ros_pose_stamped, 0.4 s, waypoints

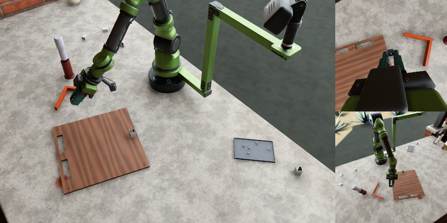R 421 -28 118, 51 -33 -79, -42 -90 11, 18. Camera 659 857 970, -41 -54 -74, -79 61 0
pose: {position: {x: 0.4212, y: -0.0280, z: 0.1184}, orientation: {x: 0.928, y: -0.185, z: 0.300, w: 0.119}}
gripper: {position: 0.0183}

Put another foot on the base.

pose: {position: {x: 0.5202, y: 0.0680, z: 0.0756}, orientation: {x: 0.906, y: -0.144, z: 0.389, w: 0.082}}
gripper: {position: 0.0000}
